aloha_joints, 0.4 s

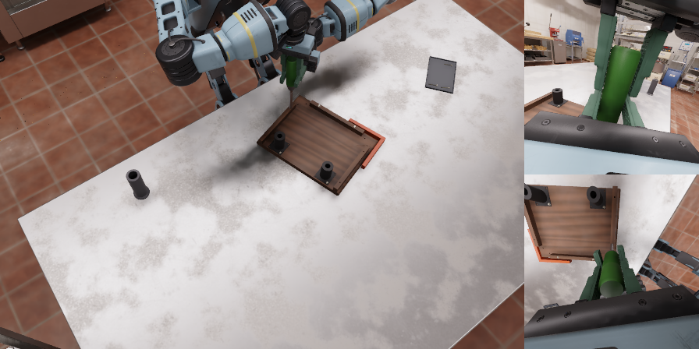R joints 124 31 -80 112 -84 97 -41, 448 -95 978, 4 3 -100, -84 -54 -5, 33. L joints 102 26 -102 121 -31 -42 -82, 459 -109 944, 54 -84 -1, -84 -54 -5, 33. Torso joints 369. Base. Camera 1117 -696 1961, -39 29 -88, 59 81 1
[1.781, 0.449, -1.774, 2.117, -0.547, -0.733, -1.434, 0.30, 2.169, 0.538, -1.398, 1.960, -1.470, 1.700, -0.710, 0.30, 0.369, 0.000, 0.000, 0.000]

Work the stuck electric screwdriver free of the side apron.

[1.781, 0.454, -1.768, 2.110, -0.548, -0.720, -1.424, 0.00, 2.167, 0.540, -1.400, 1.968, -1.499, 1.684, -0.708, 0.00, 0.369, 0.000, 0.000, 0.000]
